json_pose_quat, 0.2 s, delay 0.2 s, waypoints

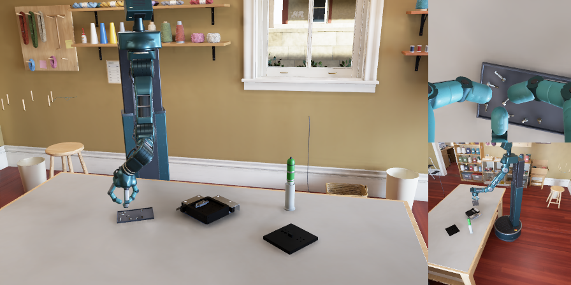R 512 -155 805, -6 -12 -99, 40 91 -13, 20, tips 0 -18 136, 16 9 136, -16 9 136. Base. Camera 2071 -161 1548, -92 24 -30, 26 97 -3
{"arm": {"position": [0.512, -0.155, 0.805], "rotation": [0.018, -0.206, -0.976, 0.063], "gripper": 0.020, "thumb": [0.000, -0.018, 0.136], "index": [0.016, 0.009, 0.136], "middle": [-0.016, 0.009, 0.136]}, "base": [0.000, 0.000, 0.000]}

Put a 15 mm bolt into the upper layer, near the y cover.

{"arm": {"position": [0.507, -0.156, 0.780], "rotation": [0.023, -0.302, -0.950, 0.071], "gripper": 0.021, "thumb": [0.000, -0.018, 0.137], "index": [0.017, 0.010, 0.137], "middle": [-0.017, 0.010, 0.136]}}
